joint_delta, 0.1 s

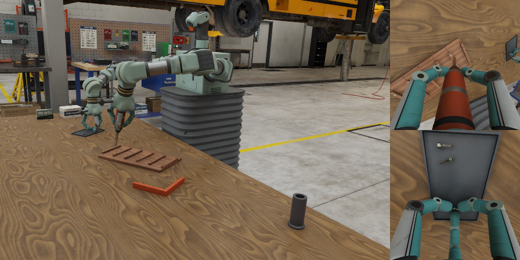R joints 80 36 -94 83 -126 95 -73, 557 -219 5, 0 0 -100, 5 -100 0, 13, tips 0 -14 133, 12 7 132, -13 7 132. L joints 105 42 -115 67 -76 84 -68, 603 271 157, 2 -40 -92, 50 -79 35, 25, tips 0 21 145, 17 -10 145, -18 -10 145. Torso joints 291. Base. Camera 1074 1505 502, -54 -80 -27, -83 55 4

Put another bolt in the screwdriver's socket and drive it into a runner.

R519505487509514501421501t500500500i500500500m500500500 L501500500501499501501485t501475485i465520470m539516468
